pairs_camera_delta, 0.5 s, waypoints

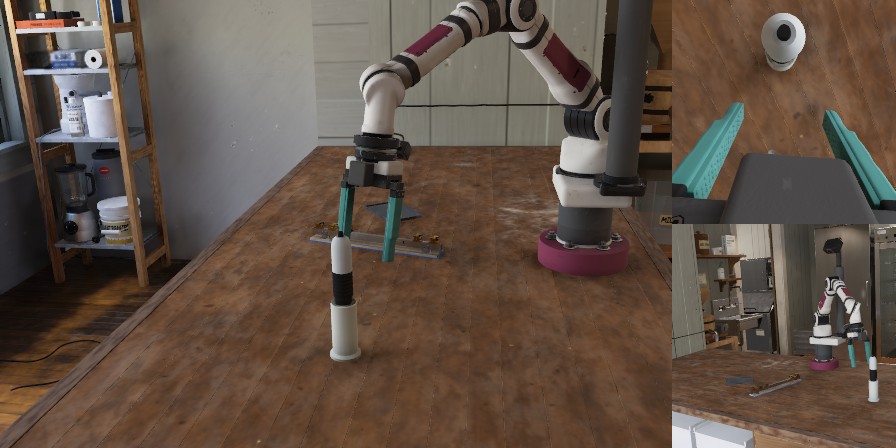R 46 37 1056, -9 98 17, -76 -18 63, 76. Camera 516, -4 -95 -31

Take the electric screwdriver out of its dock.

position x=-9 y=+7 z=-21 rotation rx=-3.3 ry=+0.4 rz=+1.8
